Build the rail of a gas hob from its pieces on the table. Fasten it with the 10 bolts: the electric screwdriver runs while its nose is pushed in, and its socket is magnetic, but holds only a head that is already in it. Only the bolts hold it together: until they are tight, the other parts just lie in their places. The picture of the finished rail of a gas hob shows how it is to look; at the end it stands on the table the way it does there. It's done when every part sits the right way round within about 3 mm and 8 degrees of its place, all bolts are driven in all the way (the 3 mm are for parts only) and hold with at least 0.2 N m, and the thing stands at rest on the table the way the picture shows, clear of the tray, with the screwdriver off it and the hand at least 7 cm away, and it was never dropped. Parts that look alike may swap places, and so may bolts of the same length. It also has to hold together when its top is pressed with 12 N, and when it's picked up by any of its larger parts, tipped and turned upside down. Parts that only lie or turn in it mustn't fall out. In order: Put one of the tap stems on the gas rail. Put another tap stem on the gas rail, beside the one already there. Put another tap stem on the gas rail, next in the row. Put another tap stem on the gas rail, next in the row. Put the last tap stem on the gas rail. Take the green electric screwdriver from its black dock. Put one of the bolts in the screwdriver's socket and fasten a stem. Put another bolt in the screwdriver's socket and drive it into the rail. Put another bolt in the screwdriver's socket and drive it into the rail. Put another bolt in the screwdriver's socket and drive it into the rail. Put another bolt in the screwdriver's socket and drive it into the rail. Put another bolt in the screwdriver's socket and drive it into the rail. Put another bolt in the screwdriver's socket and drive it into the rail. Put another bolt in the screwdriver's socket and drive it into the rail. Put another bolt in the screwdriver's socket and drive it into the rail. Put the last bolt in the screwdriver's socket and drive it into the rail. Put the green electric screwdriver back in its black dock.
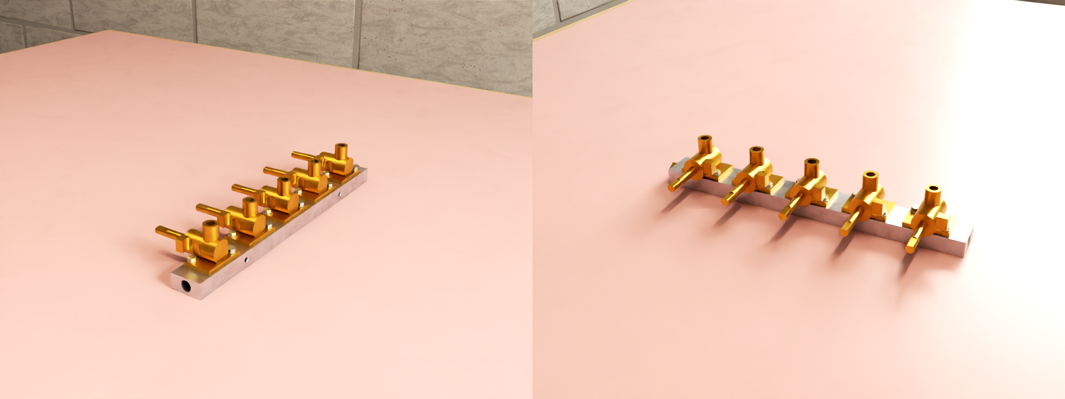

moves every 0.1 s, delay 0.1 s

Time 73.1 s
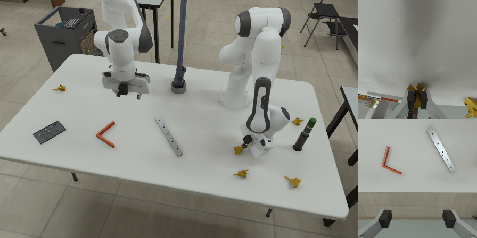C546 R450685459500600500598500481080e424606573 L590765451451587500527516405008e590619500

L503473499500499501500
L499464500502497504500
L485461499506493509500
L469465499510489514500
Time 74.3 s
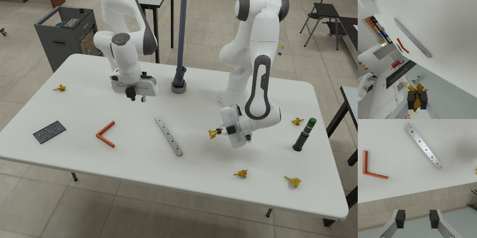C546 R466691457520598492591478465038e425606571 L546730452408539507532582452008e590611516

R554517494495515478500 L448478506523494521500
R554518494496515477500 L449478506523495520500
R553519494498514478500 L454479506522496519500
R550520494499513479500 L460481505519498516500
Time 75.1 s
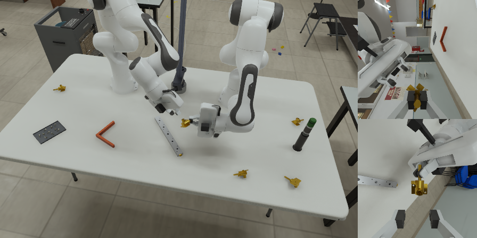C546 R503706452560576475553439442038e427611552 L516717455400497508497600498008e583614509

R505505498 L500500500
hold
hold
hold
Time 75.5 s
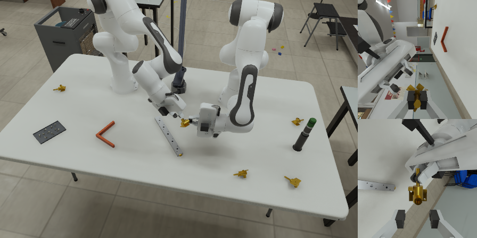C546 R505708452560575474553438442038e427613548 L516717455400497508497600498008e583614509

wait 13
R501501499
R503504498
R507509497
R512514494500500501500
R514517493
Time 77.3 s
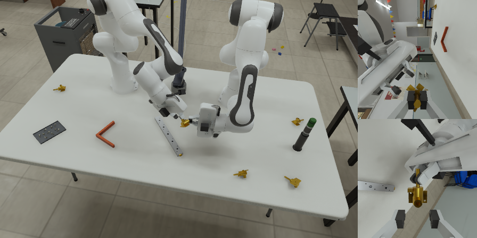C546 R507710451560576474553438442038e428614545 L516717455400497508497600498008e583614509

R511515495
R508510496
R504504498499501500500
hold
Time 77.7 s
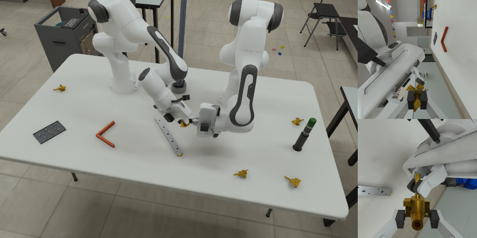C546 R512716448560576474553439442038e430618538 L516717455400497508497600498008e583614509

hold
R500500500500500500462
hold
hold
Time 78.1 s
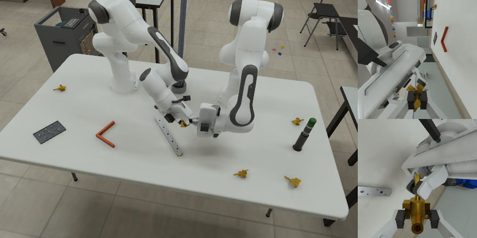C546 R512716448559576473553438442038e430618538 L516717455400497508497600498008e583614509

hold
hold
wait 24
L500500500500500500518
hold
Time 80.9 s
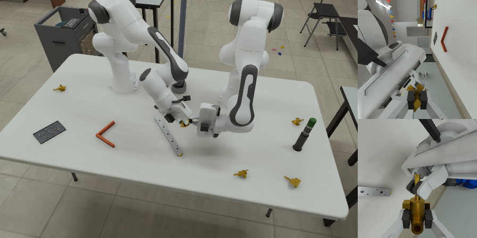C546 R512716448559576474553438442022e430618538 L516717455400497508497600498008e583614509

L500501500
hold
hold
hold
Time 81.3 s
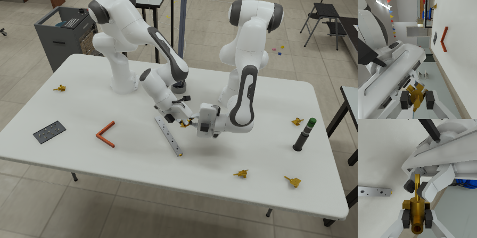C546 R512716448559576474553438442022e430618538 L516717455400497508497600498026e583614508

L501500500
L506500499
R499501500501500500500 L514500499
R498506500503501501500 L525501497500500498500
R497514501508503503500 L533502495500500494500
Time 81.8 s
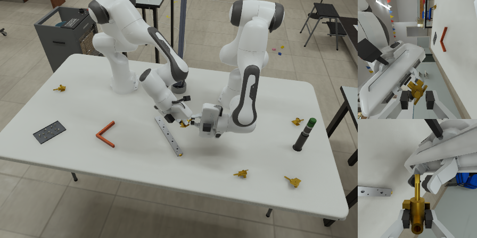C546 R512717448559577475553440440022e430618537 L522717455400498508498600498026e585614509

R495526502514505507500 L534503492499500488500
R491536502519507510500 L531504491499500482500
R489546503523509512500 L525505490498500478500
R489550503523510514500 L521505489498500476500
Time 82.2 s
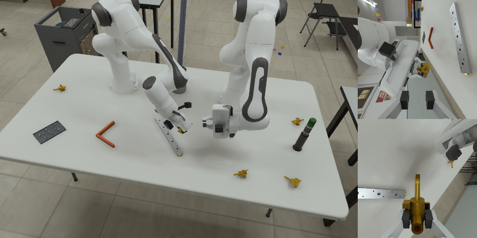C546 R509729449548587489553461424022e434621535 L534719452402517507517599497026e588611514

R490552504521510515500 L518505490498501475500
R491549503517508513500 L518504490498501475500
R494544502511506508500 L518504490498500475500
R497537500506503504500 L519505489497500476500
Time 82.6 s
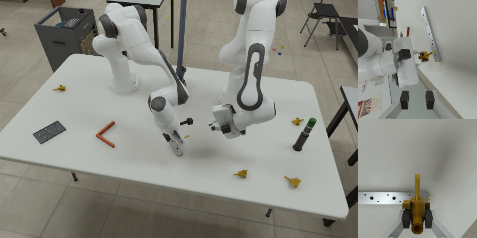C546 R505753450529595512545498411022e443634524 L544721447416554507554584495026e590607526

R499526500 L519505489497500476500
R499515500 L519504489498500475500
R501505500 L518503489498500475500
R500501500 L519504489497500476500
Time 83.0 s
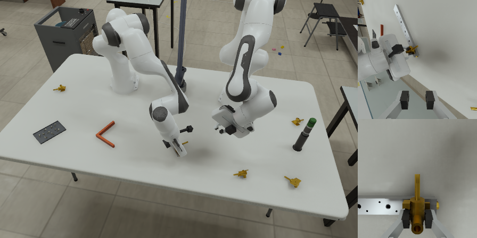C546 R505761450528595514545500411022e444638521 L551723443437577506577564493026e590607530

L519504489497500476500
L519503489497500476500
L519503489497500476500
L518503490498500476500
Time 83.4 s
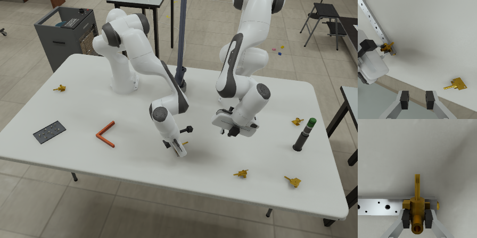C546 R505761450528595514545500411022e445638520 L560725438471596502595529491026e589606531

L516503491498500478500
L514502492498500482500
L510502494499500488500
L505501496499501493500
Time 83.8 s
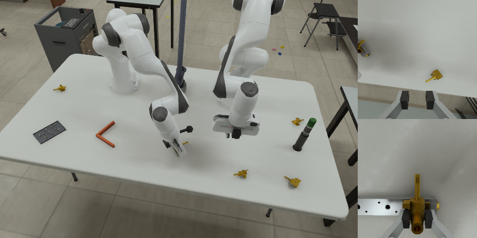C546 R505761450528595514545500411022e445638521 L566726435495600501599505491026e589607529

hold
L501500500
hold
hold
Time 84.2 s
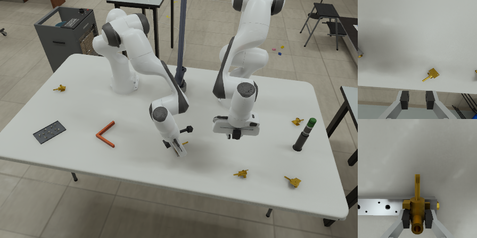C546 R505761450528595514545500411022e445638521 L567726435500600500599500490026e588607528

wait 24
R500500499
R500501499
R500502499
R500502500
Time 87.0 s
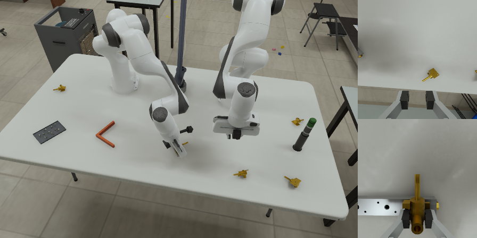C546 R505762449528595514545500411022e445639520 L567726435499600500599501490026e588607529

R500502500
R500502500
R500503500
R500503500
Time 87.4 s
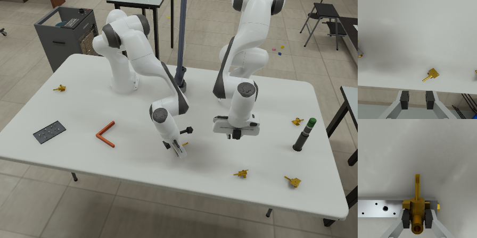C546 R505763449528595514545500411022e445639520 L567726435499600500599501490026e588607529

hold
hold
R500502500
hold
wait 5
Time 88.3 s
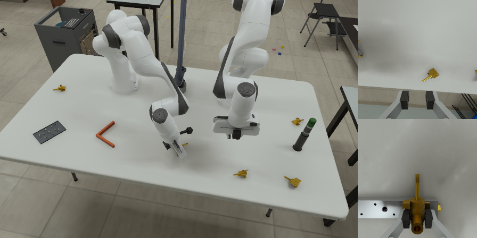C546 R505763449528595514545500411022e445640520 L567726435499600500599501490026e588607529

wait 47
R500500500500500500515
R500500500500500500512 L500501498500502499500
R500501500 L500504495501505497500
L501510490503512495500
L501515483505520492500
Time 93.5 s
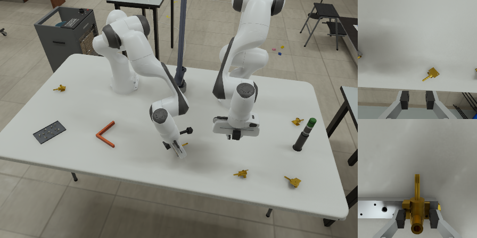C546 R505763449528595514545500411036e445640519 L567727434501600500599499487026e588607527

R500496500 L501520478507525490500
R500490500 L501523475508529489500
R498479500 L502524474510530489500
R494467502 L502524473512530490500
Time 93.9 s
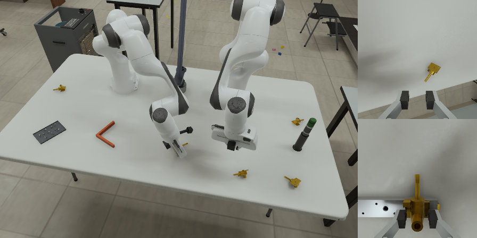C546 R505762449528595514545500411034e445639520 L568735425516598507587489452026e585612512

R483460503499499501500 L502525473513530490500
R470461505498498503500 L502526473514530491500
R459466506498497503500 L504528477514526492500
R455471508498496503500 L507530482512521493500
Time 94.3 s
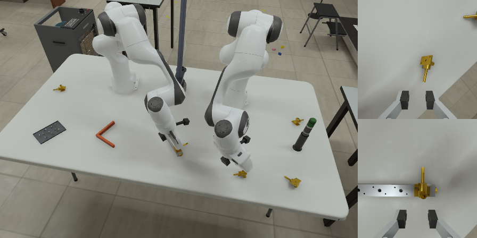C546 R498747451526596512546499411034e440628528 L569745414535593515555492417026e580623495

R451475508498496504500 L507527489508513496500
R451477508498495504500 L505520496503505498500
R450478508498495504500 L504511500
R448481508498496504500
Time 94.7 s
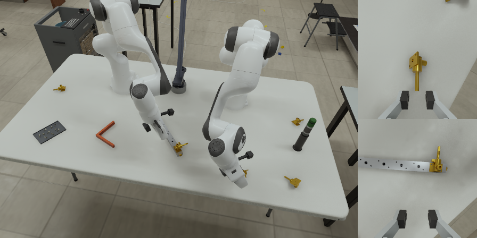C546 R475734455521597509552497415034e429616542 L572757409545588519537501407026e578633485

R448484509497496504500 L500500500
R447486509498496505500
R447488509498495505500
R446490509498495505500
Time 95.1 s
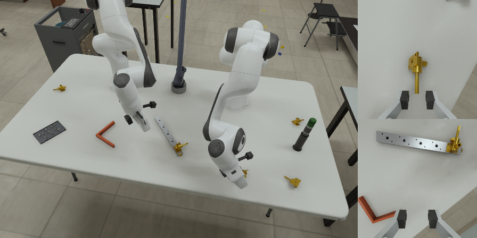C546 R456728458515599506557497418034e424611549 L572757409544588518537501407026e578633485

R445493510498496505500 L500500500
R445495510498496504500
R445497509498496504500
R444499509498495505500
